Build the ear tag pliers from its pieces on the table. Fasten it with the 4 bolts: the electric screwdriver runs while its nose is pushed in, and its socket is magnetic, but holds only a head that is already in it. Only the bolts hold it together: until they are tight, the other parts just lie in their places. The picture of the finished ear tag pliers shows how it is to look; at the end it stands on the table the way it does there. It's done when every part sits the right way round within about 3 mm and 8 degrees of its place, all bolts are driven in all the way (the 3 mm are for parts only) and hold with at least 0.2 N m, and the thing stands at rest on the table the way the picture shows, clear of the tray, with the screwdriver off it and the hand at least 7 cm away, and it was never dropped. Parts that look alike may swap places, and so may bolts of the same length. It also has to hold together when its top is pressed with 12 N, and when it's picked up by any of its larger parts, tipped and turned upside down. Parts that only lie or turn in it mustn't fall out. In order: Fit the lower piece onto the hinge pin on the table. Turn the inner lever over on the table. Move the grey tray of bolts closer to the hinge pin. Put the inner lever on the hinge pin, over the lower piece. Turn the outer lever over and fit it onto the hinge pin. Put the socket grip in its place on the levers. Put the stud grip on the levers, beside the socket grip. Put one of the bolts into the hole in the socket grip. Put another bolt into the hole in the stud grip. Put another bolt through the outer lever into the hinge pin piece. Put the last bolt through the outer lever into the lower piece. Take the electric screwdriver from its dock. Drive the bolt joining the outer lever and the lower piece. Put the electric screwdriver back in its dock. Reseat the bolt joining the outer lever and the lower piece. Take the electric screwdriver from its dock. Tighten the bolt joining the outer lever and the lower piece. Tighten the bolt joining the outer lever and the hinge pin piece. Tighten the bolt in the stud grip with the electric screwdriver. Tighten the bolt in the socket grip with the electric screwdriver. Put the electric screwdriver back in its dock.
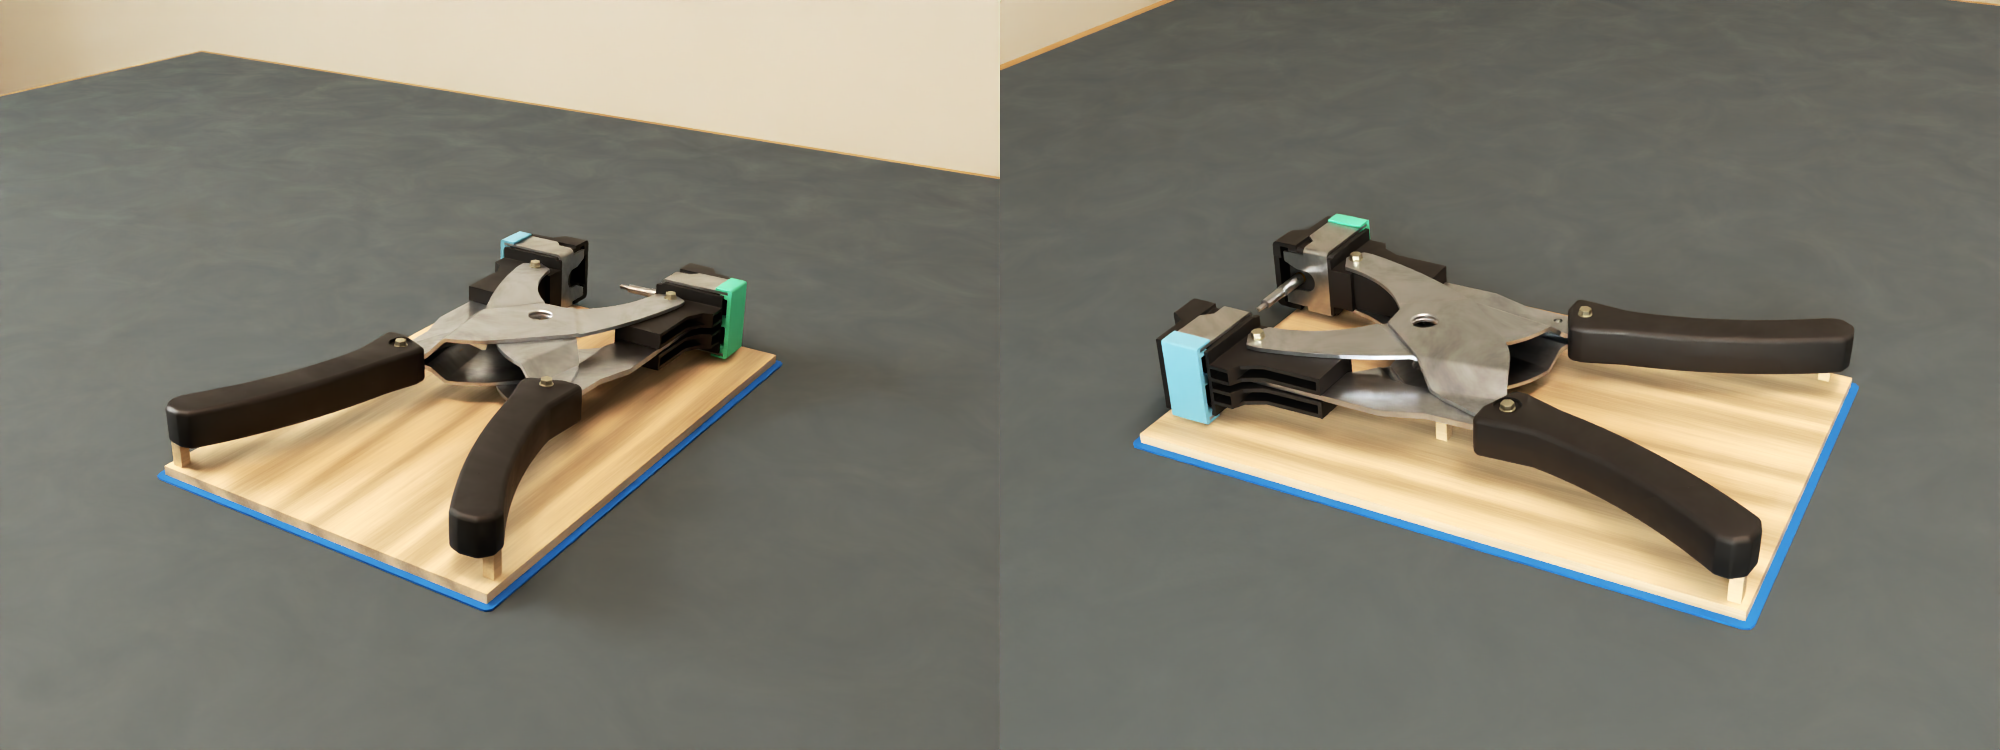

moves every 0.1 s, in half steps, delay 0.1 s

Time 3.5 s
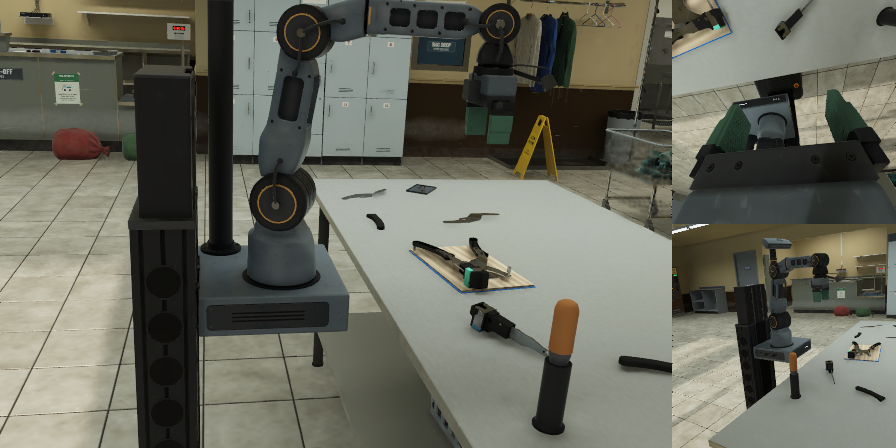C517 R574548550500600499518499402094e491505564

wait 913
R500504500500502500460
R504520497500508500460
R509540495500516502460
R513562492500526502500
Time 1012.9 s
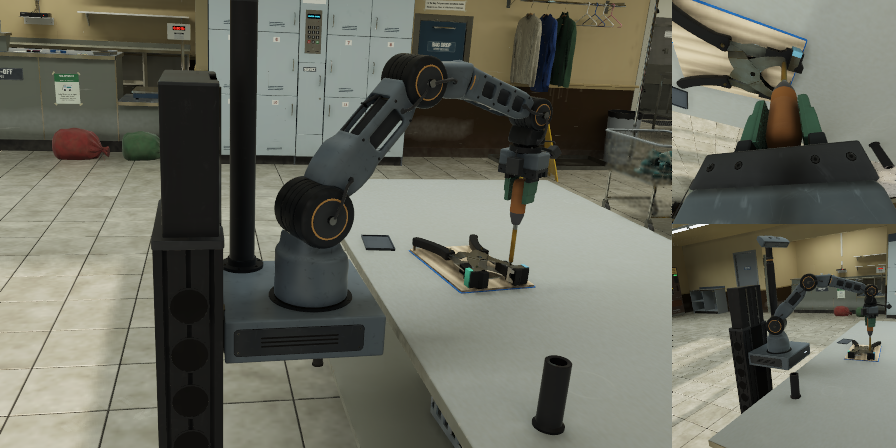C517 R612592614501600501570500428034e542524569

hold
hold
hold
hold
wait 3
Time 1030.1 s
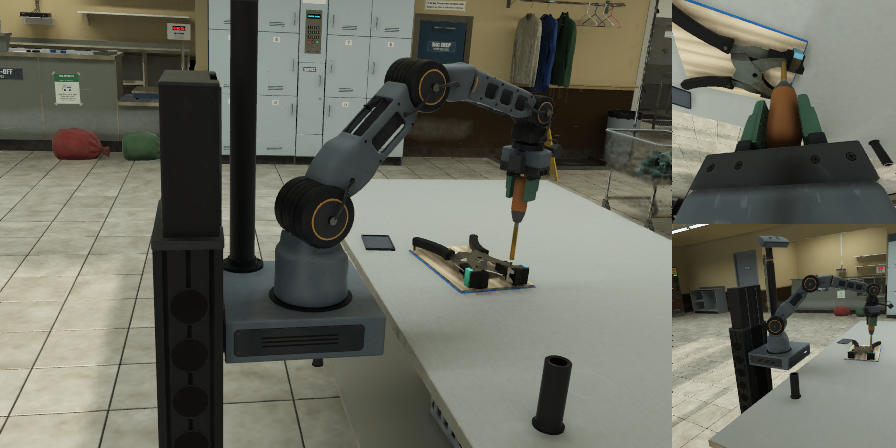C517 R613591615499600499569500428034e543526571

hold
hold
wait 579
R500496500
R500490500
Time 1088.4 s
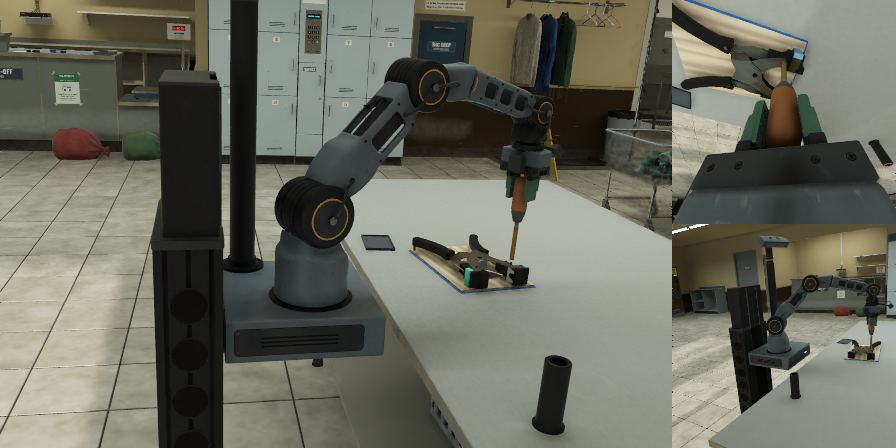C517 R613591615499600499569500428034e543526571

R499482496
R498474488500502500500
R496472474500506500500
R491474453500514500500
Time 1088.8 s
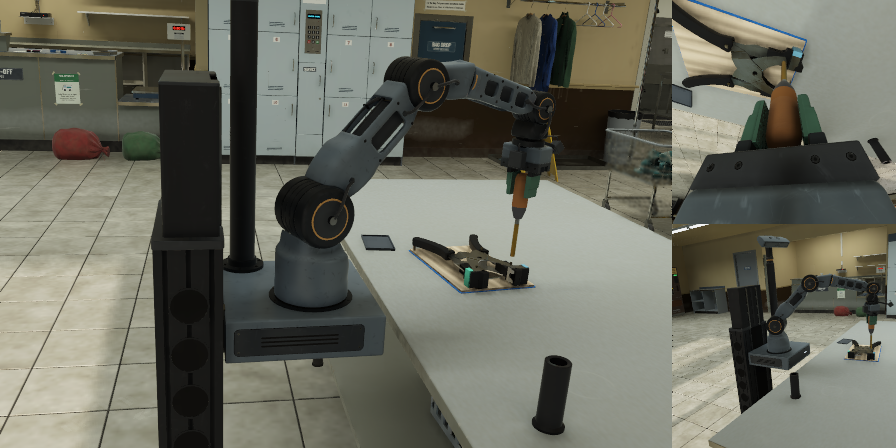C517 R613589615499600499569500428034e543525570

R488476431500520500500
R484480409500526500500
R484484393498530500500
R483488385498530500500
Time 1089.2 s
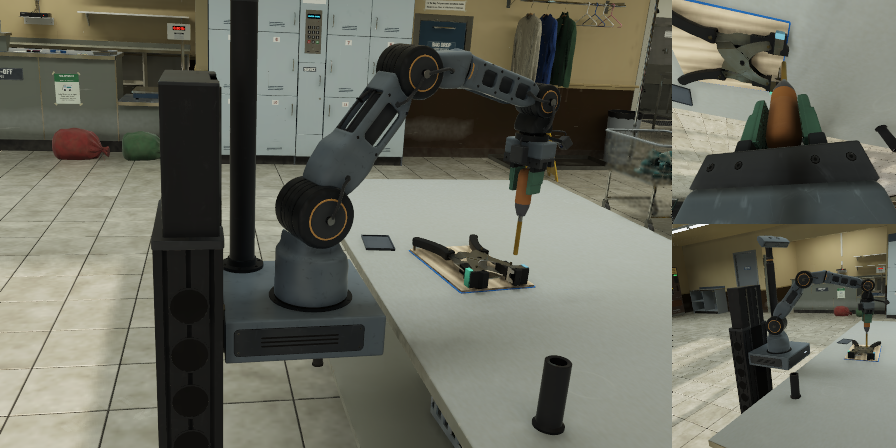C517 R611584601499600500559500419034e538518562

R481488388500530500500
R479486388500532500500
R479484388498532500500
R481486388498532500500
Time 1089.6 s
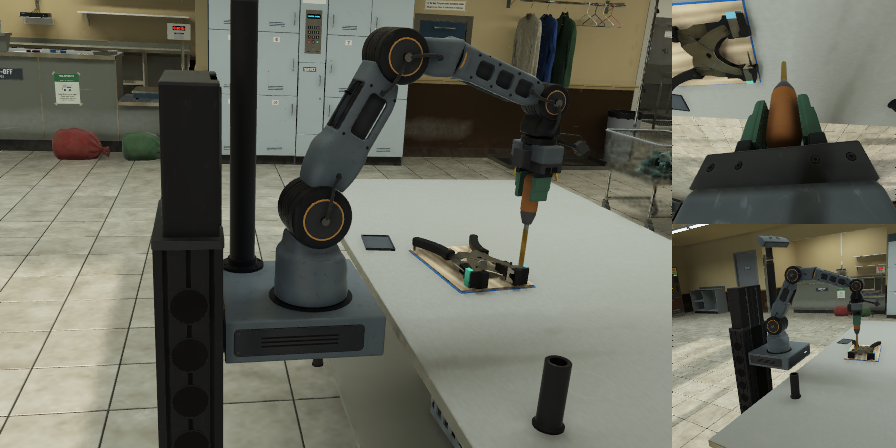C517 R607581577499600500539500408034e529512552

R483486387500530500500
R484486389500530500500
R484484391498532500500
R484486391498532500500
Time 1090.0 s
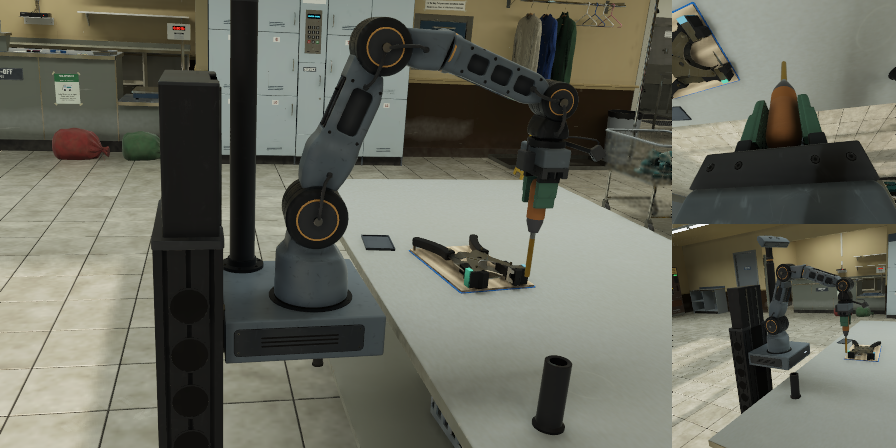C517 R603579554500600500518501402034e522508544

R484488389498532500500
R483490387500530500500
R485488387500530500500
R485486383498532500500
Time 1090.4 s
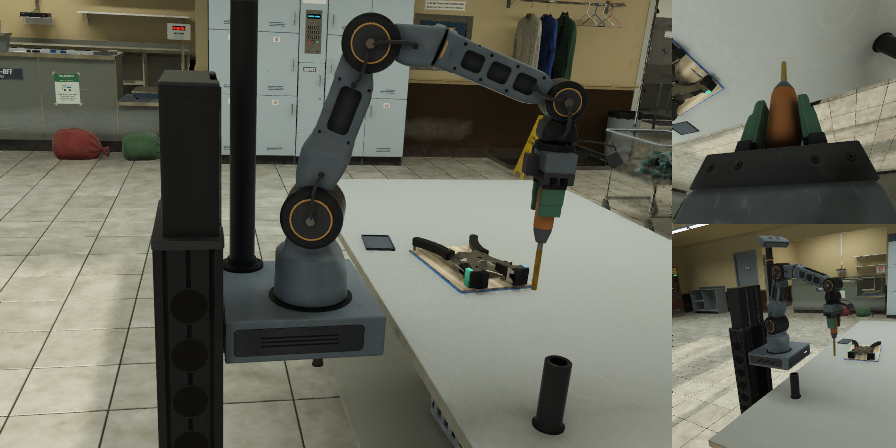C517 R600577531500600500495500400034e518507539

R485486383498532500500
R483486385498532500500
R483488385500530498500
R484488389500530498500
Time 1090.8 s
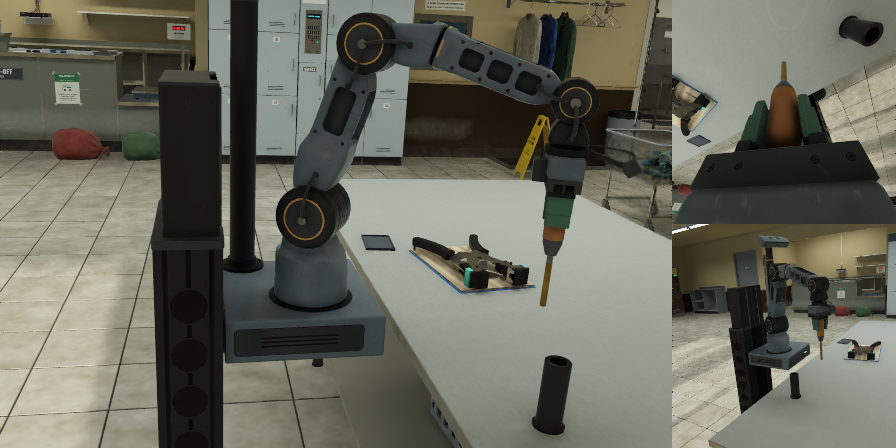C517 R596574507499600500472500404034e518507534

R484490389498532500500
R484494389498532500500
R486500391500530500500
R488508403500526500500
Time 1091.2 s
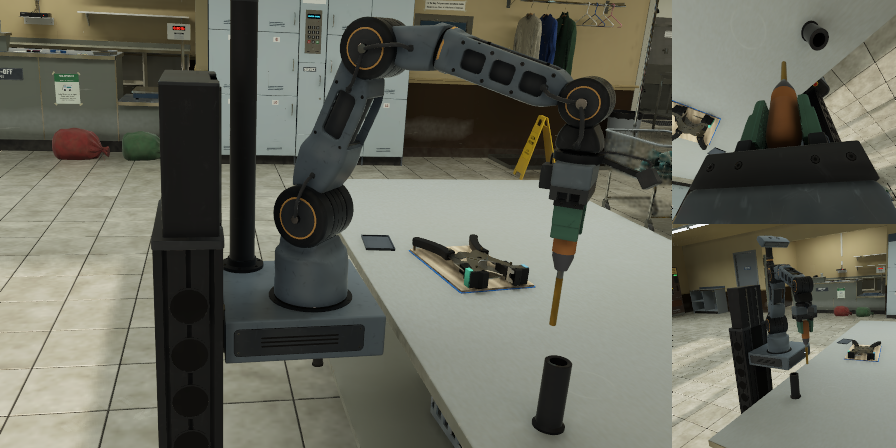C517 R593573487500600500454500411034e521509527

R490518421498520500500
R492532447498514500500
R496546470500508500500
R498558488500504500500
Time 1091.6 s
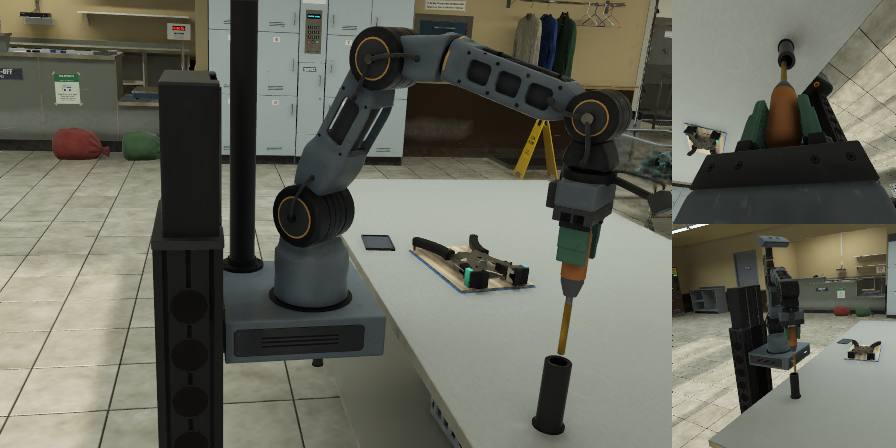C517 R590576467500600500439500421034e525513520

R501566496
R500570502
R501570504
R499560504
